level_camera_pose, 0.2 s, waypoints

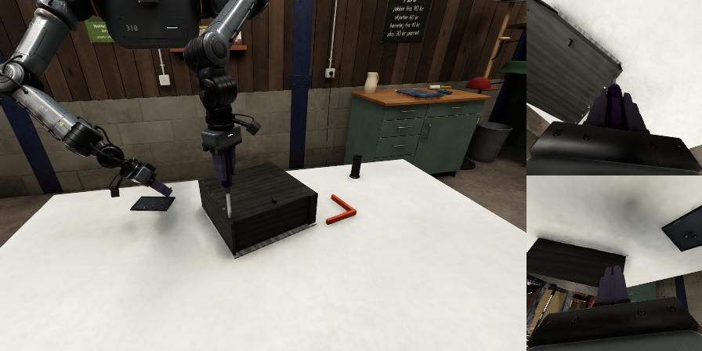R -345 455 763, 61 76 22, -64 31 70, 2. L -105 304 605, 0 100 1, -54 1 -84, 27. Base. Camera 581, -1 46 89, 100 2 0
R414614441561576522436531570002 L474576401500600501446501416027 B500500500

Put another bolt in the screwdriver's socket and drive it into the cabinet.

R415612438561575526442520579000 L474577401500600500446500416000
